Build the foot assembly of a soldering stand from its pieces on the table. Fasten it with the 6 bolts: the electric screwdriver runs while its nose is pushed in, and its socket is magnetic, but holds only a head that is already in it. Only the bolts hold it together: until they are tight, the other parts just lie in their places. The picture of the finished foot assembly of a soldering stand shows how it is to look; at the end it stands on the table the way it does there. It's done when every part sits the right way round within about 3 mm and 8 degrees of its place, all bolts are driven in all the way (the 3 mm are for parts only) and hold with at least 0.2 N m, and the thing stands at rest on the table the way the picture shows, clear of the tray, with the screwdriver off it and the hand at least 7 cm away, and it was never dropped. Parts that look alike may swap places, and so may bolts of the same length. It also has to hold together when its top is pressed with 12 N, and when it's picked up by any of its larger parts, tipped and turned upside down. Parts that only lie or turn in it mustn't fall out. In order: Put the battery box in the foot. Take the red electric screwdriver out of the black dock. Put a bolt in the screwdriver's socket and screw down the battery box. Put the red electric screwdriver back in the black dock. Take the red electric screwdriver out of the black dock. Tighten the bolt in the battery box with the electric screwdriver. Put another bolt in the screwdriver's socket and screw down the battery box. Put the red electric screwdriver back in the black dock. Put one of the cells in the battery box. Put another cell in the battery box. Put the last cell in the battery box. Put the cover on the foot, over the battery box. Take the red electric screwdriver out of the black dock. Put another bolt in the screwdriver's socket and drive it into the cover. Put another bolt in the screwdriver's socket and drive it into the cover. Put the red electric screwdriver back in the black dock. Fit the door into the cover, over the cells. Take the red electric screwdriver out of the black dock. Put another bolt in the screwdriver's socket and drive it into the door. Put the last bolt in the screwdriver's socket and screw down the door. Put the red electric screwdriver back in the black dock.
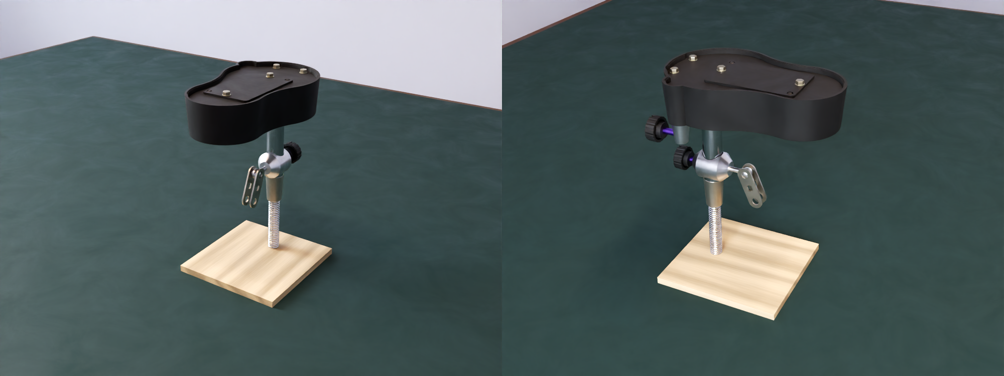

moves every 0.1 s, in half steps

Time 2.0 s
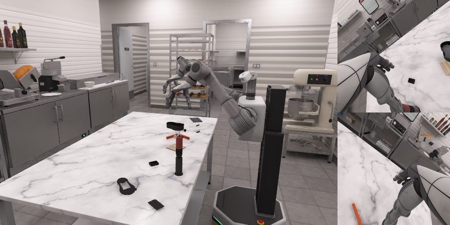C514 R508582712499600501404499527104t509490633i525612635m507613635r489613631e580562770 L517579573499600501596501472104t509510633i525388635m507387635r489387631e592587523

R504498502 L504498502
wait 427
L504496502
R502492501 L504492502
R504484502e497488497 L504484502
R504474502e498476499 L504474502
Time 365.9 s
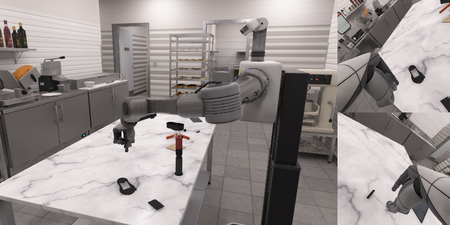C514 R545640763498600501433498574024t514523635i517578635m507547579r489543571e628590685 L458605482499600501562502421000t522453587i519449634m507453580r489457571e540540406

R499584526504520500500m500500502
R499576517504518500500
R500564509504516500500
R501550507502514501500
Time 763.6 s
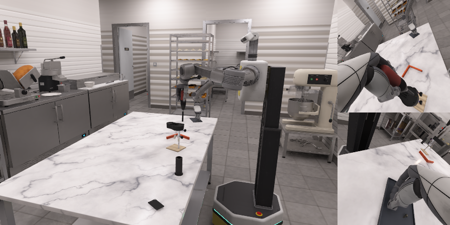C514 R574672824500600498498498400000t519544621i520556622m507548569r489546561e632561837 L526583642500600502524502403028t516468633i524422635m506424635r489428631e585539548

R510498516i500498500 Lt505462482
R511496520504504502500 Lt505462482
Rt500503499 Lt505462482
Rt500503499i501497499 Lt505462482
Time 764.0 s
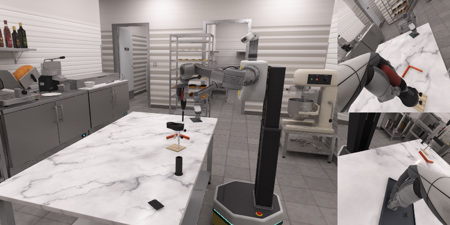C514 R576672826500600499497499400000t519544621i520557622m507548569r489546561e643572837 L526582642500600502524502403028t516468633i524422635m506424635r489428631e585539548

Lt505462482
Lt505462482
Rt500504499 Lt505462482
Rt500504499 Lt505462482
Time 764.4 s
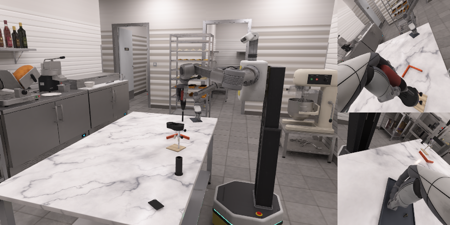C514 R576672826500600499497499400000t519545622i520556623m507548569r489546561e643572837 L526582642500600502524502403028t516468633i524422635m506424635r489428631e585539548

Rt500504499 Lt505462482
Ri500496498 Lt505462482
Lt505462482
Lt505462482
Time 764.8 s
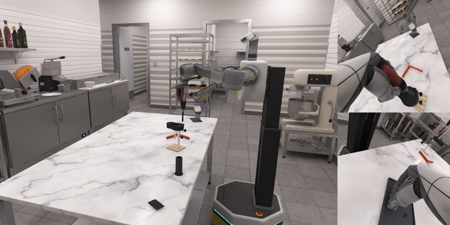C514 R576672826500600499497499400000t519545622i520556623m507548569r489546561e643572837 L526582642500600502524502403028t516468633i524422635m506424635r489428631e585539548

Lt504462482
Lt504462482
Lt504462482
Lt504462482
Lt504462482
L499488506t504462482
R501496498 L493480515499500497500t504462483
R501492498 L485472533500500496500t504462483
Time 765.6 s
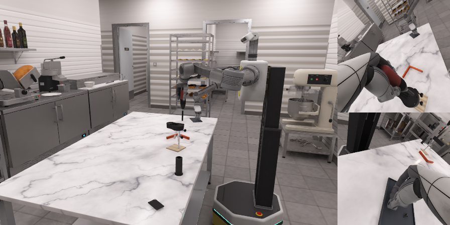C514 R576672826500600499497499400000t519545622i520556623m507548569r489546561e643572837 L525581643501600502524502403028t516468633i524422635m506424635r489428631e583540550

R499484497 L476468548501500492500t504462482
R493474490504500500500 L468466567500500491500t504462482
R488462479511502500500t500504498 L463468578500500491500t504462482
R480448462518502499500t500504498 L460478583500500491500t503462483
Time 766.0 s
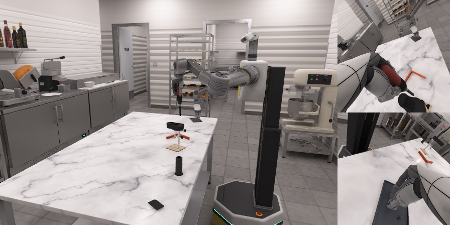C514 R574667824500600503496503400000t519545622i520556623m507548569r489546561e644568839 L519575656507600502524500403028t516468633i524422635m506424635r489428631e567547561

R473438448524502500500t500504498 L460490583500500491500t503462483
R465434436530504502500t500504498 L460496583500500491500t503462483
R460436427531506505500t500504498 L461500581501500492500t503462482
R458440424531506509500t500504498 L461504581501500492500t503462482
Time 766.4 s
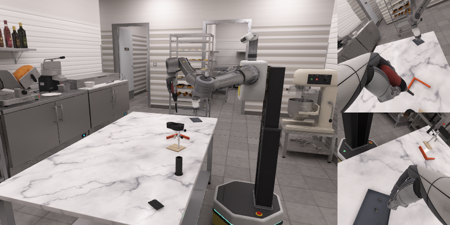C514 R566654812499597523493523403000t519545622i520556623m507548569r489546561e641560840 L510575674515599501524497403028t516468633i524422635m506424635r489428631e551552579

R454446422529506513500 L460510583501498492500t503462483
R455454420529506518500 L459514582501498492500t503462483
R456460419528508521500t500504499 L459518580501500492500t503462483
R455462416525508527500t500504499 L459520580501500492500t503462482
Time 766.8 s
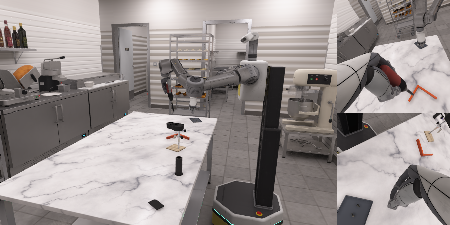C514 R556643796490589544485542410000t519545622i520556623m507548569r489546561e634561838 L501578692523597501523495403028t516468633i524423635m506424635r489428631e540555598

R455464416522508530500 L460524579501498492500t503462482
R456470419520508533500t500503498 L459528576501498494500t503462483
R456476419518506534500t500503498 L460532574501500494500t502462483
R456482419514504537500t500503498 L460538574501500492500t502462483
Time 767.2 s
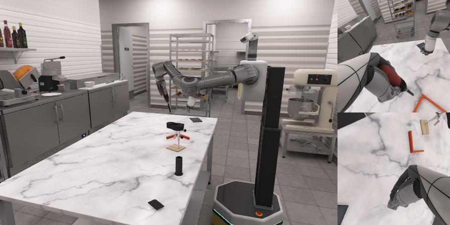C514 R545637780474578557470549418000t519545622i520556623m507548569r489546561e624571832 L492584708530595500523493403028t516468633i524423635m506424635r489428631e535556618

R454484418510504542500e456566452 L459542571501498492500t502462483
R452490417508504545500t500504499 L463548567500498491500t502462483
R450496416505502546500t500504499 L468552560499498493500t502462483
R450502416502500545500 L476556548501498494500t502462483
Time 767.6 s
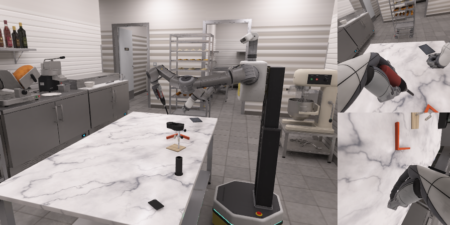C514 R534633763454564562453541422000t519545622i520556623m507548569r489546561e616586821 L485594723537593499523490403028t516468633i524423635m506424635r489428631e533557640

R453506415500498544500t500504498 L482560536502498495500t502462483
R452510417497496545500t500504498 L488558523502500496500t502462483
R451518419496494544500t500504498e495566432 L492554512501500498500t502462483
R450528421494492543500t500504499 L497546503t502462483
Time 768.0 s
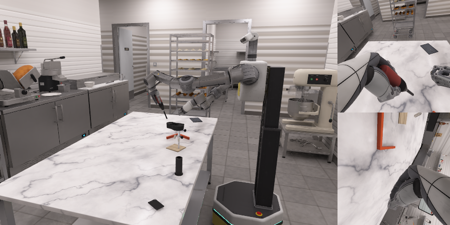C514 R522634745436549560443523421000t519545622i520556623m507548569r489546561e613601807 L481607730542591500522489403028t516468633i524423635m506424635r489428631e535558654

R449536424492490542500t500504499 L501534498500498500500t502462483
R453540429491490540500t500504499e505554434 L503520497t502462483
R461540436493488534500t500503498i501496498 L503510497t501462483
R469538447495490526500t500503498 Lt501462483
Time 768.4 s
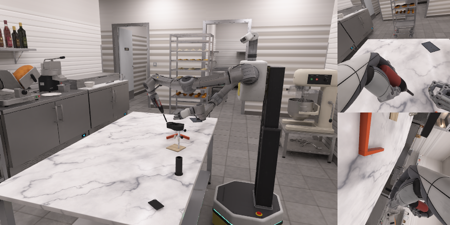C514 R512641730422532553445502417000t519545622i520556623m507548569r489546561e614612792 L481613730542591500523489403029t516468633i524423635m506424635r489428631e536559658

R477536459495492520500t500503499 Lt501462483
R485528476498492514500t500504499 Lt501462483
R492520488t500504498 Lt501462483
R497512497t500503498 Lt501462483
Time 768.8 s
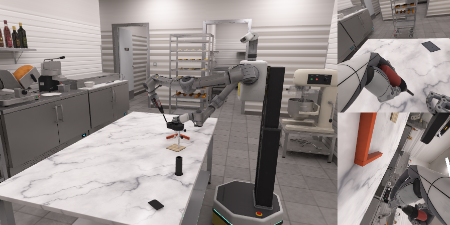C514 R507646723416525549449494414000t519545622i520556623m507548569r489546561e614616786 L480613730542591500523489403029t516468633i524423635m506424635r489428631e536559658

Rt500503498 Lt501462483
Rt500504499 Lt501462483
Rt500504499 Lt501462483
R502498501 Lt501462483
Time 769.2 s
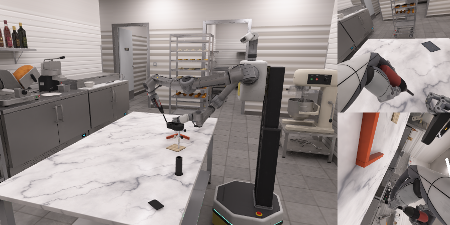C514 R507647723416525548449495414000t519545622i520556623m507548569r489546561e614616785 L480613730542591500523489403029t516468633i524423635m506424635r489428631e536559658

Rt500504498 Lt501462483
Rt500503498 Lt501462483
Rt500503498 Lt500462483
Rt500504499 Lt500462483
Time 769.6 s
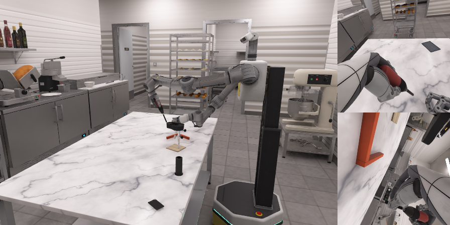C514 R507647723416525548449495414000t519545622i520556623m507548569r489546561e614616785 L480613730542591500523489403029t516468633i524423635m506424635r489428631e536559658

Rt500504499 Lt500462483
Lt500462483
Rt500504498 Lt500462483
Rt500503498 Lt500462483
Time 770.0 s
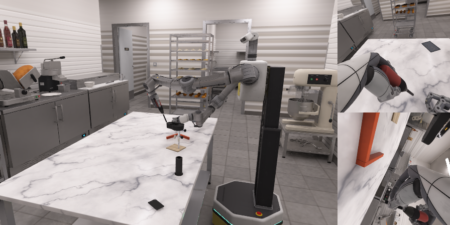C514 R507647723416525548449495414000t519545622i520556623m507548569r489546561e614616785 L480613730542591500523489403029t516468633i524423635m506424635r489428631e536559658

Lt500462483
Rt500504499 Lt500462483
Rt500504499 Lt500462483
Rt500504499 Lt500462483
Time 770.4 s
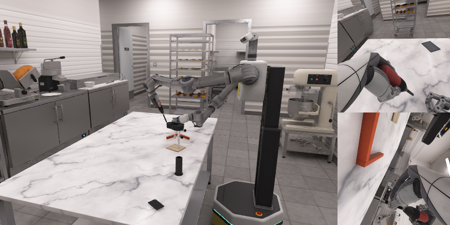C514 R507647723416525548449495414000t519545622i520556623m507548569r489546561e614616785 L480613730542591500523489403029t516468633i524423635m506424635r489428631e536559658

Lt500462483
Lt499462483
Rt500503498 L506490496t499462483
L506484496t499462483
L509474495t499462483
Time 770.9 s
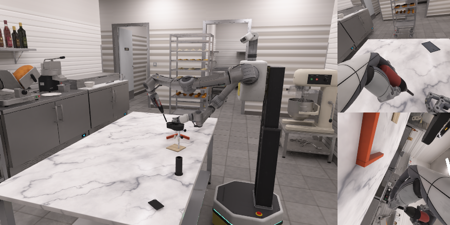C514 R507647723416525548449495414000t519545622i520556623m507548569r489546561e614616785 L481612730542591500523489403029t516468633i524423635m506424635r489428631e536559657

Rt500504499 L511464496501500503500t499462483i498529490
Rt500504499 L519460493502500505500t499462483
Rt500504499 L530462492502500510500t499462483e492508439
L541470486502500514500t499462483
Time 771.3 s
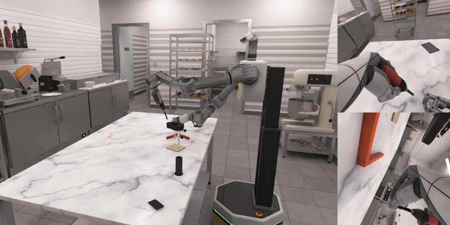C514 R507647723416525548449495414000t519545622i520556623m507548569r489546561e614616785 L484605729536593500524491403028t516468633i525423635m507424635r489428631e535560647

L549476483503500519500t499462483
L555480481504500521500t499462483
L558482482505502522500t499462483
L558482482505502522500t499462483
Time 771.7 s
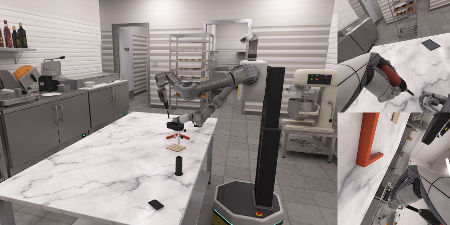C514 R507647723416525548449495414000t519545622i520556623m507548569r489546561e614616785 L495602725520598503524498403028t516468633i525423635m507424635r489428631e535566628

L558482484504500521500t499462483
L554484487503500519500t499462483
L551486490503502517500t499462483e508506462
L538490493503502512500t499462483
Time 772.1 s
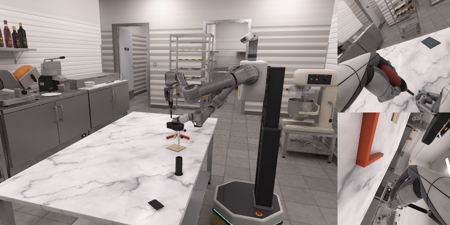C514 R507647723416525548449495414000t519545622i520556623m507548569r489546561e614616785 L505599722506600505524504403028t516468633i525423635m507424635r489428631e538569617

L525492494501500507500t499462483
L512494497500500504500t498462483
Lt498462483
R502498501499500502500 Lt498462483
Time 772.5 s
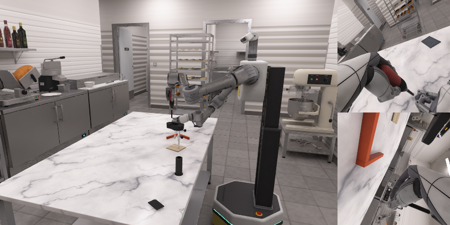C514 R507647723416525548449495414000t519545622i520556623m507548569r489546561e614616785 L507599722503600505524505403028t516468633i525423635m507424635r489428631e539569614

Lt498462483
Lt498462483
Lt498462483
Lt498462483
Lt498462483
Lt498462483
Lt498462483
Lt498462483
Lt498462483
Lt498462483
Lt498462483
Lt498462483
L503500499500498500500t498462483
L503506497t498462483
